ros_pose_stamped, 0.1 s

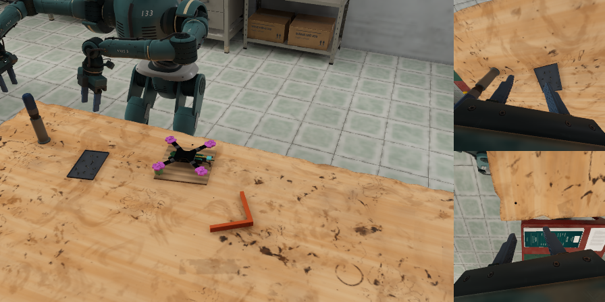R 396 -462 131, 0 0 -100, 98 18 0, 55. L 458 -15 175, 20 -19 -96, 39 92 -10, 62. Base. Camera 1377 839 905, -73 -26 -63, -34 94 0
right_pose: {position: {x: 0.3965, y: -0.4620, z: 0.1306}, orientation: {x: -0.638, y: -0.770, z: -0.001, w: 0.001}}
right_gripper: {position: 0.0547}
left_pose: {position: {x: 0.4578, y: -0.0148, z: 0.1753}, orientation: {x: 0.191, y: 0.972, z: -0.075, w: 0.119}}
left_gripper: {position: 0.0617}
base: {forward: 0.0000, left: 0.0000, turn_left: 0.000}

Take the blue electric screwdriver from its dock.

right_pose: {position: {x: 0.3966, y: -0.4617, z: 0.1307}, orientation: {x: -0.639, y: -0.769, z: 0.000, w: 0.003}}
left_pose: {position: {x: 0.4672, y: -0.0624, z: 0.1893}, orientation: {x: 0.235, y: 0.958, z: -0.080, w: 0.146}}
base: {forward: -0.0001, left: 0.0000, turn_left: 0.000}
